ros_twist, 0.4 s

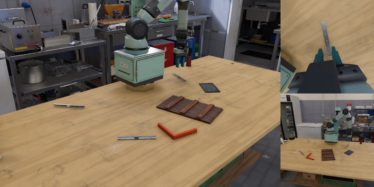R 59 323 94, 0 0 -100, 32 95 0, 30. Camera 1220 -1065 647, -69 60 -40, 66 75 0

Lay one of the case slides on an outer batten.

twist: {linear: {x: -0.002, y: -0.006, z: -0.079}, angular: {x: 0.00, y: 0.00, z: 0.00}}
gripper: {position: 0.030}
